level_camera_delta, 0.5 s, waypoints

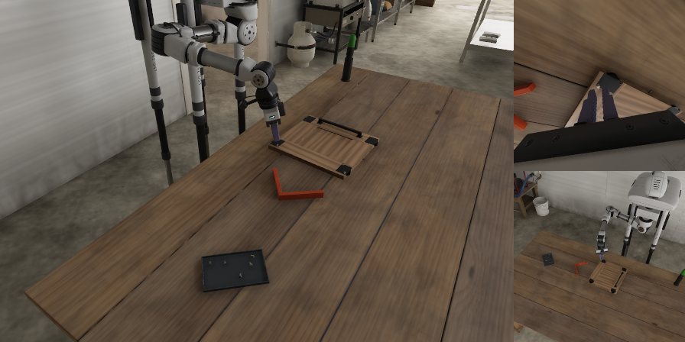R 68 617 1019, 22 98 2, -9 0 100, 12. Base. Camera 672, 0 60 80, 100 0 0

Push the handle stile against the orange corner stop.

R538481517492430519500
